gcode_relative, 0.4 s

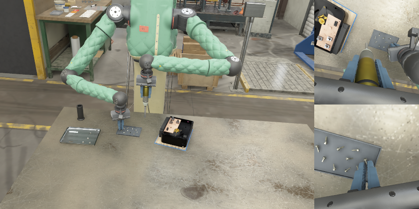R 641 -134 24, 0 1 -100, 40 -92 -1, 6. L 644 16 268, 0 0 -100, 0 -100 0, 34. Base. Camera 2036 102 1041, -86 -1 -51, -4 100 5

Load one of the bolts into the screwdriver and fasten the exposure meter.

T1 G91 G1 X-1.1 Y-1.5 Z-8.5 A0.0 B0.0 C0.6 S8.1
T2 G91 G1 X0.0 Y0.0 Z0.0 A0.0 B0.0 C0.0 S1.1
